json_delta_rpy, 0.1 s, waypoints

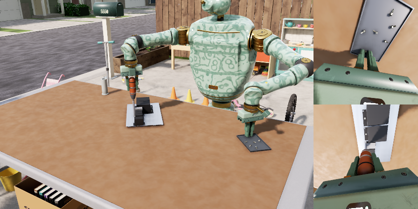R 575 -289 172, 0 1 -100, -71 70 1, 35. L 490 322 18, 0 0 -100, 77 -64 0, 10. Base. Camera 1736 634 662, -77 -51 -37, -54 84 -3

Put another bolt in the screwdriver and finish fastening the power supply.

{"right": {"position": {"x": 1.1, "y": -2.6, "z": 39.9}, "rotation": {"roll": -0.2, "pitch": -0.1, "yaw": 0.0}, "grip": 0.00}, "left": {"position": {"x": 0.9, "y": 1.2, "z": -0.7}, "rotation": {"roll": -0.4, "pitch": -0.2, "yaw": 0.1}, "grip": 0.06}, "base": {"forward": 0.1, "left": 0.4, "turn_left": 0.0}}
